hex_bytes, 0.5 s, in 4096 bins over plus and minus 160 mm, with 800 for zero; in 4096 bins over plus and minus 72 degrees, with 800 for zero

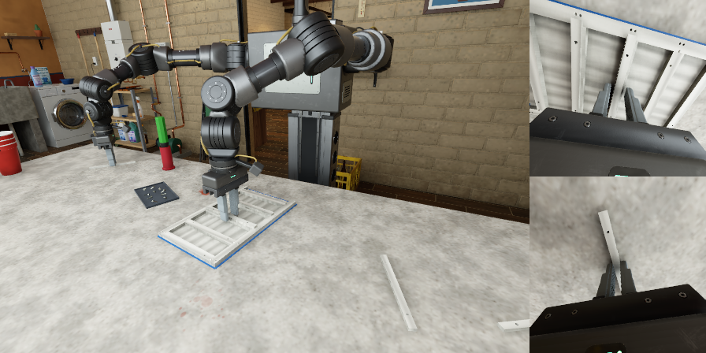R -624 374 1057, 0 100 0, 32 0 -95, 11. L -102 363 615, 0 100 0, -60 0 -80, 26. Base. Camera 388, -1 40 92, 100 3 0

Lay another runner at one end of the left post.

8628DD6BA7DE84074FFFF8267BE6CC7B379374EB18800800800
